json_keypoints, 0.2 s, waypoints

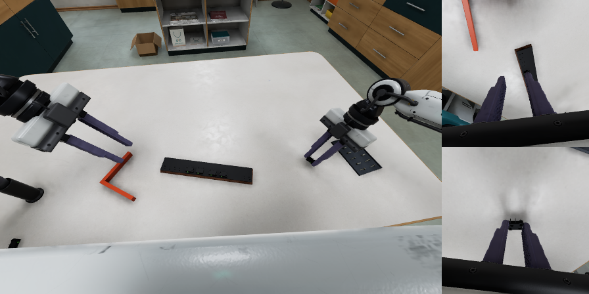R 409 -330 34, -12 29 -95, -92 -39 0, 25. L 383 238 170, 0 -46 -89, 94 -30 16, 36. Base. Camera 141 -4 529, 56 -3 -83, -5 -100 0
{"right": {"points": [423.7, -364.8, 148.6, 430.4, -321.4, 34.6, 388.5, -339.2, 34.4]}, "left": {"points": [382.8, 293.5, 276.8, 409.7, 230.0, 174.6, 356.7, 246.9, 165.7]}, "base": [0.0, 0.0, 0.000]}

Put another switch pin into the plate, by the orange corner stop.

{"right": {"points": [425.0, -356.2, 165.5, 417.8, -311.7, 53.8, 399.9, -320.8, 53.1]}, "left": {"points": [386.9, 281.4, 265.2, 411.6, 196.2, 180.1, 362.1, 211.6, 167.1]}, "base": [-0.1, 0.0, 0.000]}
